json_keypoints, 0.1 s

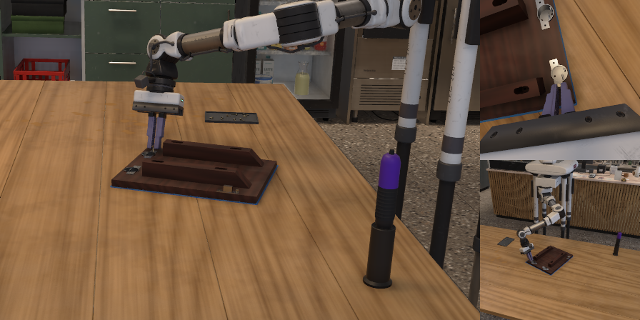R 814 76 33, 11 35 -93, 94 -35 -3, 6. Base. Camera 885 1873 591, -14 -94 -31, -99 14 5
{"arm": {"points": [801.0, 33.8, 144.7, 801.5, 80.9, 33.6, 825.8, 71.7, 32.8]}, "base": [0.0, 0.0, 0.000]}

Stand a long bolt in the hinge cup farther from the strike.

{"arm": {"points": [800.7, 35.7, 141.5, 804.7, 83.1, 30.9, 823.6, 76.2, 30.4]}}
